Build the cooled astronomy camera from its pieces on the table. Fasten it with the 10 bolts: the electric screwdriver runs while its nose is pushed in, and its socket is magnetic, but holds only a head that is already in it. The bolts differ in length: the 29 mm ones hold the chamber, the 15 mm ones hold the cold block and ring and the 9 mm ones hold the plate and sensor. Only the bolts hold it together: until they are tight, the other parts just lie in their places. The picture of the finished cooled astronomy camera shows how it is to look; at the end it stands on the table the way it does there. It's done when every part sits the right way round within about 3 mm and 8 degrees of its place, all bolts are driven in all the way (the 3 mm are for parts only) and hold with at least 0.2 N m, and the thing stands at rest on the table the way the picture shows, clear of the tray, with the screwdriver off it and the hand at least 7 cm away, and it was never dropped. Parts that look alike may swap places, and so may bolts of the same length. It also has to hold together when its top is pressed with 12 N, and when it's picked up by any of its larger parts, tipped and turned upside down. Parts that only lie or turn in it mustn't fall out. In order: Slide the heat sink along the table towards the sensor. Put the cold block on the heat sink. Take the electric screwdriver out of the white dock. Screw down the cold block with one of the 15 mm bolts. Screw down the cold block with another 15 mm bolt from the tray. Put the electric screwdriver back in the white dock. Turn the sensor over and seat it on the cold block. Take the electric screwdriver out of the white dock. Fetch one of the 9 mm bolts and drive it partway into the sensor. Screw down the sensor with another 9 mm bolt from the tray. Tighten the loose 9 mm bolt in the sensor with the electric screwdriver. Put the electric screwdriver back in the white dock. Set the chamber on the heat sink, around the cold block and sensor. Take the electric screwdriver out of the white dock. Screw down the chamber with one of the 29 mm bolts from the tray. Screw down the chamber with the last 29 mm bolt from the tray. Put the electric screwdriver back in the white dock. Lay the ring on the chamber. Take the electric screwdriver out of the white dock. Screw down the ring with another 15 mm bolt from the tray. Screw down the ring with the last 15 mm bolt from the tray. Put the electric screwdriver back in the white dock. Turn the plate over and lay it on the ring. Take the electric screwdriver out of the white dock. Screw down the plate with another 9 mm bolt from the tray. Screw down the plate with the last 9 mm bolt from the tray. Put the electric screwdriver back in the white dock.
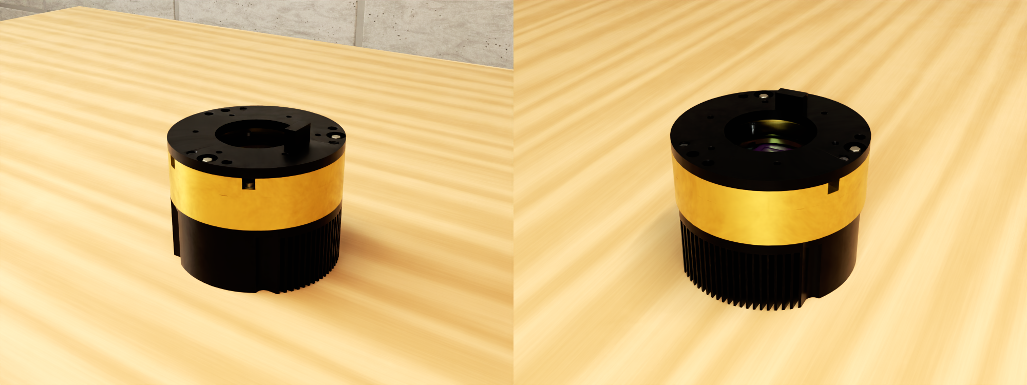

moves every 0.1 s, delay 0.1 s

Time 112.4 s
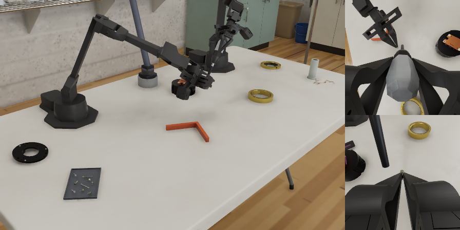C527 R540650610551568554569505428002 L549617630463582456470535589033

hold
hold
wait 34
R501476501
R497476505
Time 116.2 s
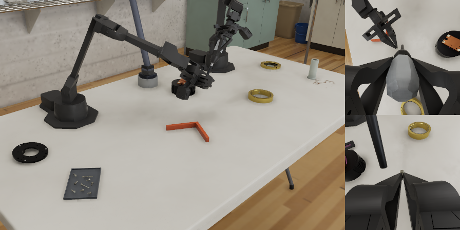C527 R540650610551568554569505428002 L549617631463582456471535589033

R493476508
R490476512501500495500
R489475513
R490475511
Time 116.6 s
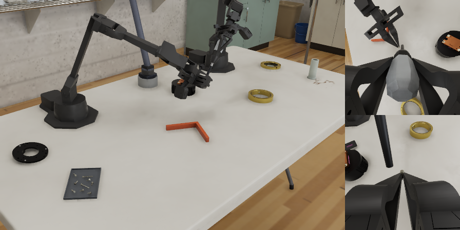C527 R538650612551567554569505428002 L549617631463582456471535589033

R492475509
hold
hold
R500477503
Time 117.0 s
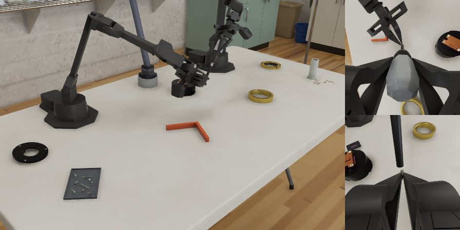C527 R535649615550567554569506428002 L549617631463581456471535589033

hold
hold
hold
hold
R501477501
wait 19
R502475502
R504472504
R505469505
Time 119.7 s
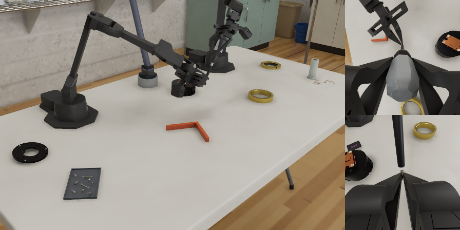C527 R535650615550567554569506428002 L549617631463581456471535589033

R505469504500500495500
hold
hold
hold
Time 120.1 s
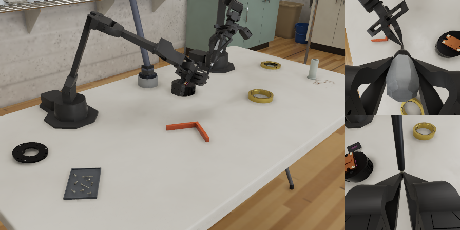C527 R536648615550568554569506428002 L549617631463581456471535589033

hold
hold
hold
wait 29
R502475502
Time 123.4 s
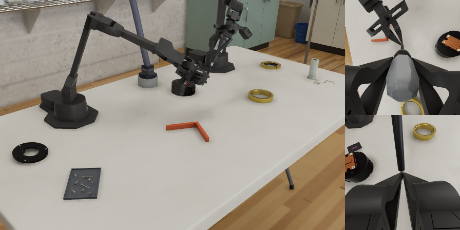C527 R536648616550568554569506428002 L549617631463581455471535589033

hold
hold
R501480501
R501485499
R500486499
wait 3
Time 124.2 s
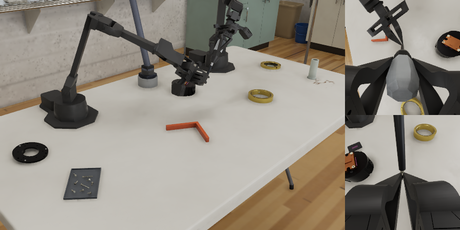C527 R535648616551567554570505429002 L549617631463581455471535589033

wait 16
R502483499 L498476503
R503478500
R503473501
R503472502
hold
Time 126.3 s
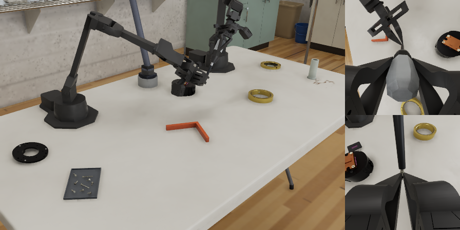C527 R535649615551567554569506428002 L549617631463581455471535589033

hold
hold
hold
hold
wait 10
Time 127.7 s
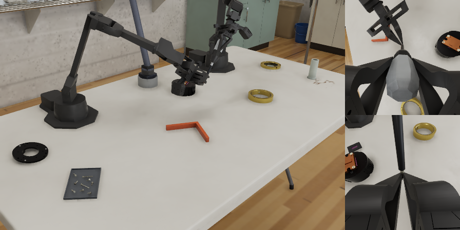C527 R535648616550568554569506428002 L549617631463581455471535589033

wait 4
R503473502
R504471503
R504469504
hold
L498476503496496503500
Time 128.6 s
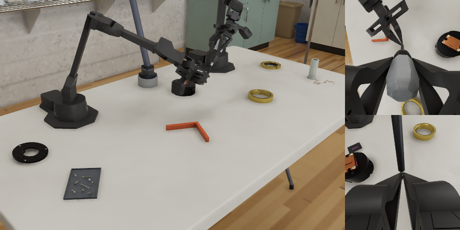C527 R536648616550568553569506428002 L549617631463581455471536589033

L498477503501486509500
L498477503506475515500
L498477503509468519500
L498478504510466521500
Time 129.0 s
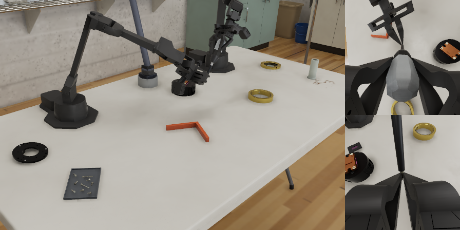C527 R536647616550568553569506428002 L549617631463581455453525585033

L498478504511465521500
L498478504511465521500
L497478504511464521500
L497478504511465521500
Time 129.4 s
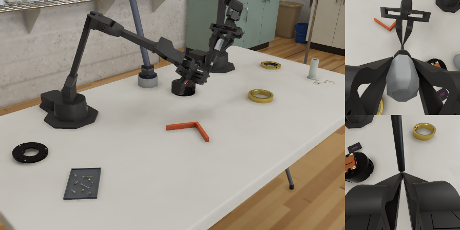C527 R536647616550568553569506428002 L548616631463581455420497561033

L497478504511465521500
L498478504509469518500
L498478504504479512500
hold
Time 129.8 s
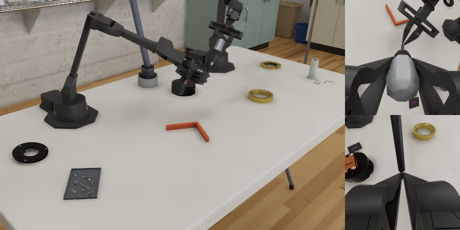C527 R536647616550568553569506428002 L548616631463581455407471524033

hold
L498478504495499501500
hold
hold
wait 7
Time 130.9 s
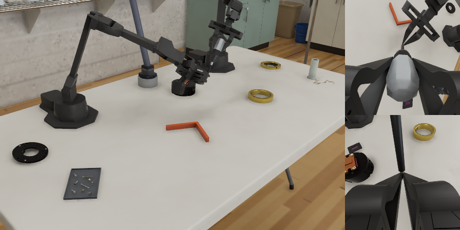C527 R536647616550568553569506428002 L548616631463581455407468518033

hold
hold
hold
hold
hold
hold
hold
R503473504
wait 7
R504473503 L498479503494502499500
L498479503489512494500
L498479503484523487500
L498479503480531482500
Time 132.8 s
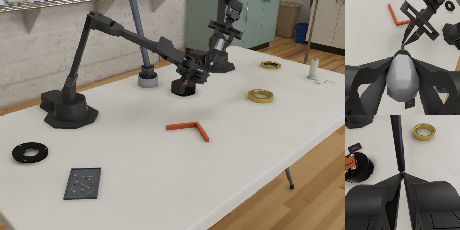C527 R536647616550568553569506428002 L548616631463581455407472525033

L498479504479534481500
L499479504478535480500
L499479504478535480500
L499479504478535480500
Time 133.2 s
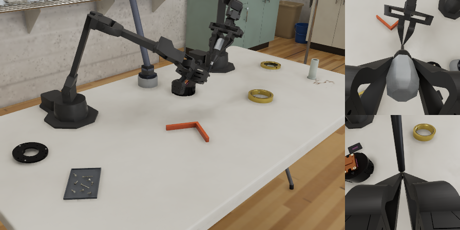C527 R536647616550568553569506428002 L548616631463581455421499562033

L498479504479535481500
L498479504479535481500
L498479504480533482500
L498480504484523488500
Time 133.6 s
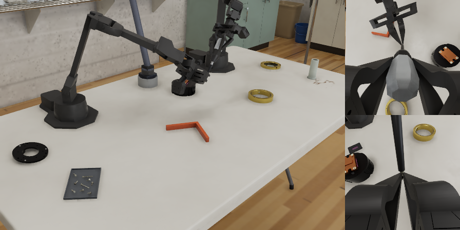C527 R536647616550568553569506428002 L549616631463581454455527585033

hold
hold
L497480504494501500500
hold
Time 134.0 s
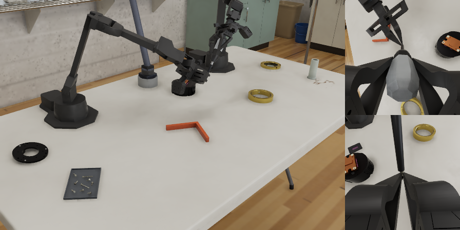C527 R536647616550568553569506428002 L549616631463581454470536588033

hold
hold
hold
hold
hold
hold
hold
hold
hold
hold
L497480504
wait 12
R503474504
R503472504
R503471505 L497480503499494504500
L497480503504483511500
L496481503508473517500
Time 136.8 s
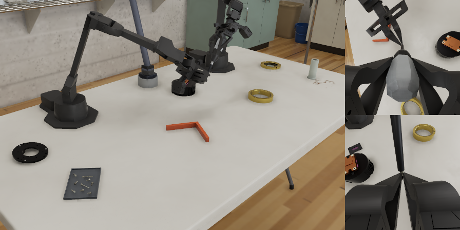C527 R536646616550568553569506428002 L549616632463581454469536588033

L496480502511468520500
L496480502511466521500
L497481502512465521500
L497481502512465521500
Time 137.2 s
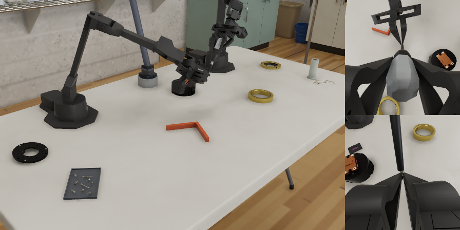C527 R536646616550568553569506428002 L549616632463581454436513576033

L497481502512465521500
L497480502512466521500
L497481501512466520500
L497481501508472516500
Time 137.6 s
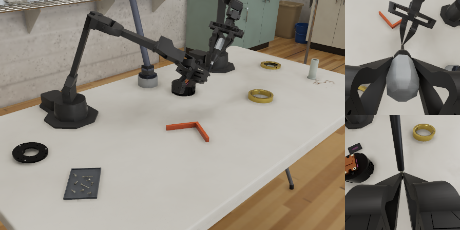C527 R536646616550568553569506428002 L549616632463581454411484544033

L498481501503483510500
hold
L497481501496498502500
hold
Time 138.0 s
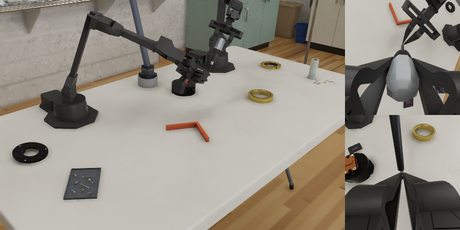C527 R536646616550568553569506428002 L549616632463581455407468519033

hold
hold
hold
hold
hold
hold
hold
L497481501
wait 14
R503478504
R502490501
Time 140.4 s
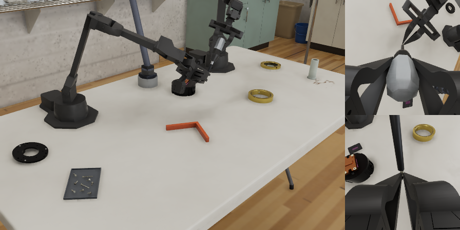C527 R536646616550568553569505428002 L549616632463581455407468518033

R502497500
R502498500
hold
R501496498
